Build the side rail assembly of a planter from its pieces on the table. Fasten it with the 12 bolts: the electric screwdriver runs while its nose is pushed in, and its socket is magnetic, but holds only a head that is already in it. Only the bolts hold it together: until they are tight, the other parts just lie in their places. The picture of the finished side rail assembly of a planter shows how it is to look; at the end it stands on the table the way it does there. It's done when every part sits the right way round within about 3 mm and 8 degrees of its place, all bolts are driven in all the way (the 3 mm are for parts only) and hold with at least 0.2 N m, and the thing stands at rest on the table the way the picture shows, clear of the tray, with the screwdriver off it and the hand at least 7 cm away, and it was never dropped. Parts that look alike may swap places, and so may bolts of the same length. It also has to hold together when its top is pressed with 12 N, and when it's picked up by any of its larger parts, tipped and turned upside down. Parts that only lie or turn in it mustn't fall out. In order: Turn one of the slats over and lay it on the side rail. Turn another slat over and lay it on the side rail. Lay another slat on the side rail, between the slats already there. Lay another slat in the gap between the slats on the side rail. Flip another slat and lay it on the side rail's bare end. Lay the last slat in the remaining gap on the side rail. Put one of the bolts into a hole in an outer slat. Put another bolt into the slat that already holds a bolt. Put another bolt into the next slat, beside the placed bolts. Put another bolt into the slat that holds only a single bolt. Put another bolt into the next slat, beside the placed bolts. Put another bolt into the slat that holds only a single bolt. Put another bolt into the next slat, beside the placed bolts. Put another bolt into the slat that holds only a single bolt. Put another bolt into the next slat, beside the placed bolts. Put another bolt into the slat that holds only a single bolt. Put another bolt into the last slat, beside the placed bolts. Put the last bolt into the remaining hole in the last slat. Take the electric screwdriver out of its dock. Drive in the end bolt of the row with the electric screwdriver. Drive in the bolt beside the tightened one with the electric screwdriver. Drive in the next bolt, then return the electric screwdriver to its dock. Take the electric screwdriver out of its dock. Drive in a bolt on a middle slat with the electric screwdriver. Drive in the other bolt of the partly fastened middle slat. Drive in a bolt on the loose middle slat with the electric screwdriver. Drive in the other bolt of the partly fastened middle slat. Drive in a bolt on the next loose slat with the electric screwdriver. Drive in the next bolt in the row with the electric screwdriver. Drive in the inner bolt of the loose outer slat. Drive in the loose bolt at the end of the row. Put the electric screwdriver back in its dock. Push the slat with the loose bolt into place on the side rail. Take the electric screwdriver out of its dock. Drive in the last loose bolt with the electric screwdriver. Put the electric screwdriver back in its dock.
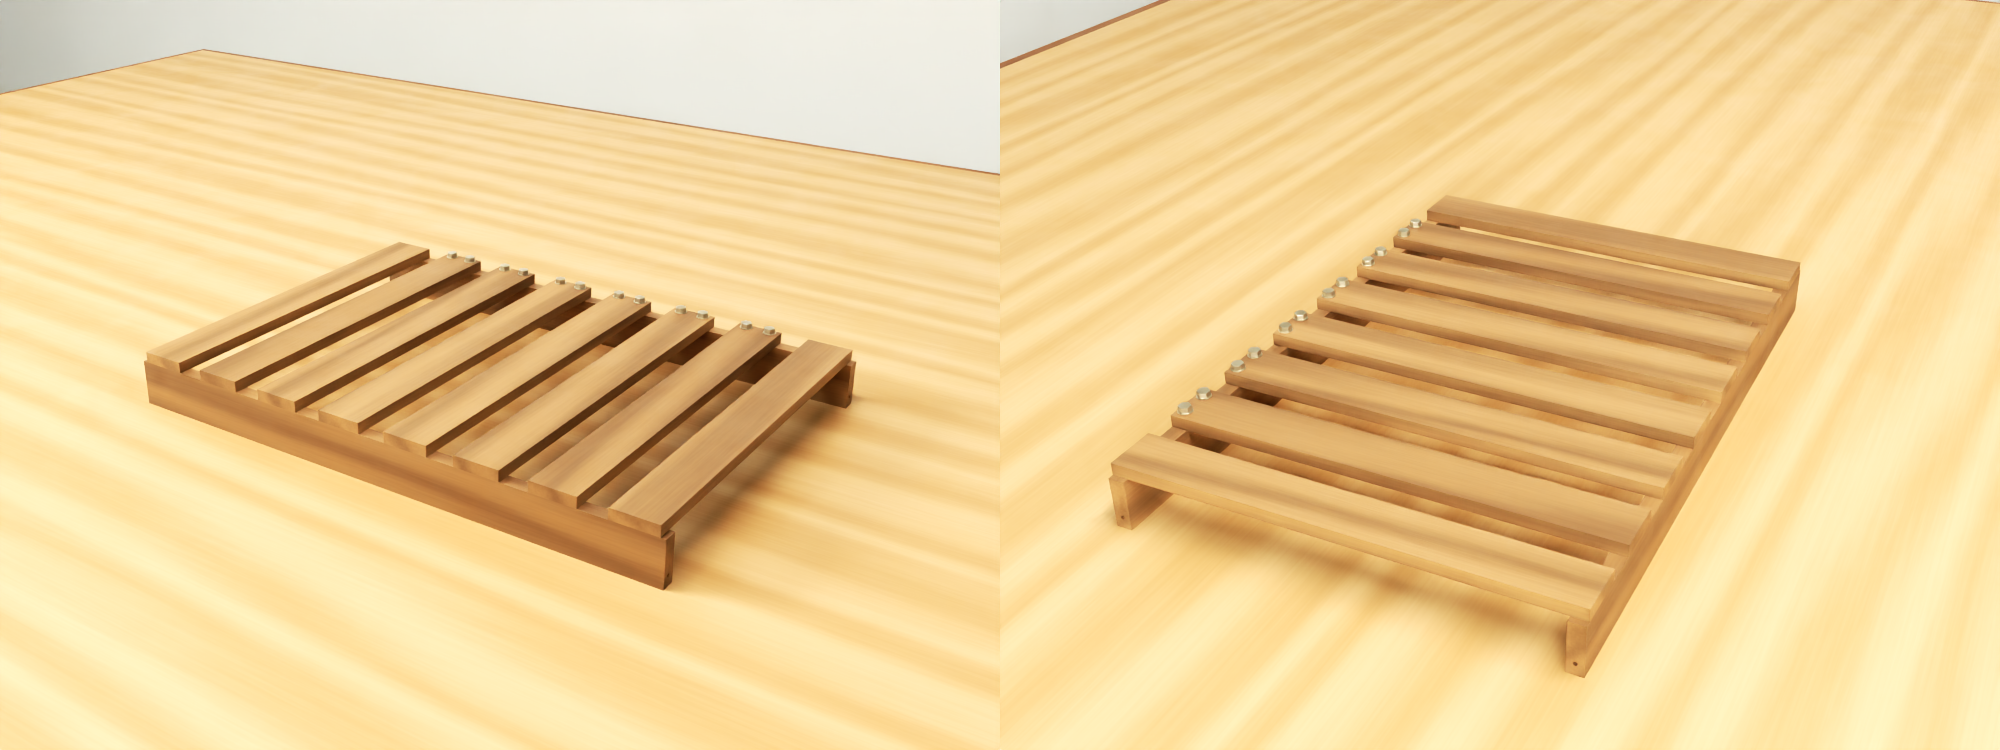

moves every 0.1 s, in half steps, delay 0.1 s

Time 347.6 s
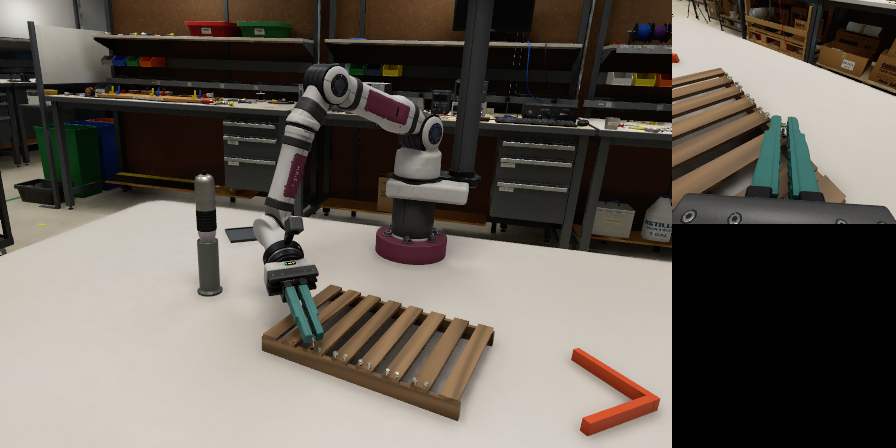C518 R497596406534535413407501464006

R499502501
R499504501
R500506500
R500504500
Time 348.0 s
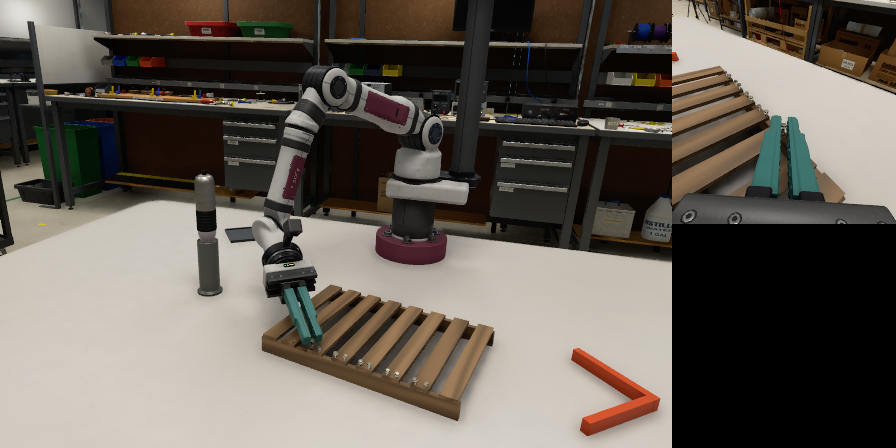C518 R497597406534535413407501464006

R500502500
hold
hold
hold
